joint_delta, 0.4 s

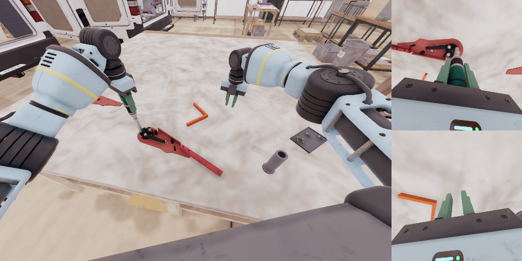R joints 122 20 -104 39 101 -83 -124, 696 -275 94, 0 0 -100, -62 -79 0, 22. L joints 108 13 -50 59 58 -114 -13, 647 167 177, -1 1 -100, 74 67 0, 30. Torso joints 360. Base. Head -10 49. Camera 207 -14 497, 64 -11 -76, -17 -98 0

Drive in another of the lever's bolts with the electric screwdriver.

R499498500495500499498500 L486513505523502506505470
